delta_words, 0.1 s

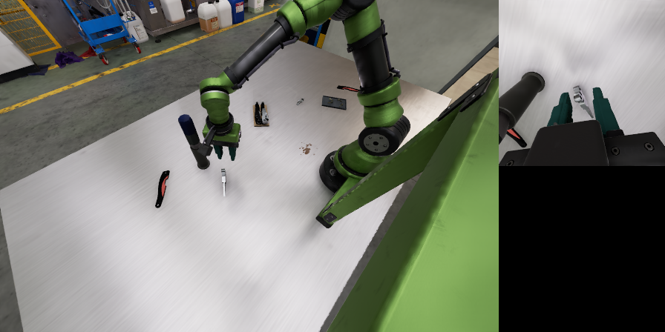R -74 439 323, 0 100 0, 99 0 -16, 32. Camera 532, 0 84 54, 100 0 0

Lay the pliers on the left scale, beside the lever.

R left 15 down 15 near 22 ccw 10
